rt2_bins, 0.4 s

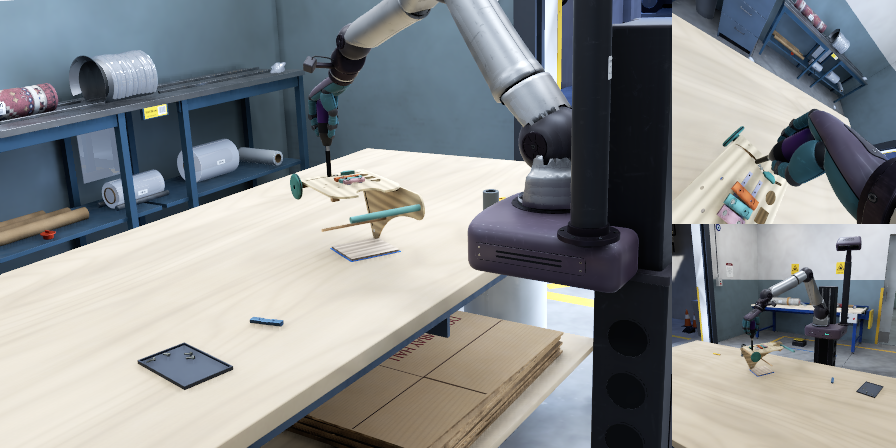R 697 -187 275, 2 -3 -100, 96 -29 2, 26, tips 15 25 124, 21 66 125, 3 66 125, -12 61 122, -28 62 109. Base. Camera -511 1321 622, 60 -75 -28, -79 -60 -6

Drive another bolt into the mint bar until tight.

0 128 128 126 128 128 128 226 128 128 128 128 128 128 128 128 128 128 128 128 128 128 128 128 128 128
